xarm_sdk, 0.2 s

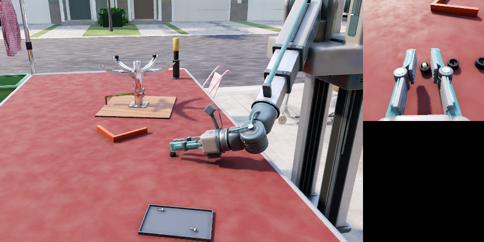R 621 306 39, 84 -48 -24, -51 -85 -10, 20. Base. Camera 783 1169 456, -19 -91 -36, -98 20 0
arm.set_servo_cartesian([620.9, 306.3, 39.3, -158.3, -74.8, -52.0])
arm.set_gripper_position(180)
base.move(0.0, 0.0, 0.0)

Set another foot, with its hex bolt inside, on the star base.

arm.set_servo_cartesian([619.4, 306.7, 42.8, -158.2, -74.9, -52.0])
